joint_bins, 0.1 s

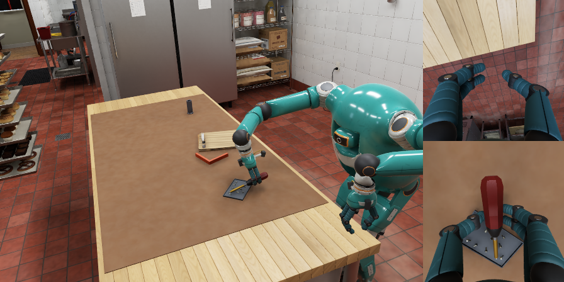R joints 95 42 -63 73 91 -99 -32, 535 -112 810, -26 3 -97, 11 99 0, 24, tips 0 -21 145, 12 21 146, -12 21 146. L joints 69 105 -47 118 -79 80 -161, 411 399 893, 0 0 -100, -96 27 0, 29, tips 0 24 145, 12 -22 146, -12 -23 146. Torso joints 403. Base. Camera 1092 1060 1669, -26 -85 -45, -94 33 -7

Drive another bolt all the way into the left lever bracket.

129 127 128 123 128 127 123 19 128 128 128 128 128 128 128 128 128 128 128 128 128 128 128 128 59 128 128 128 128 128 128 128 128 128 128 128 128 128
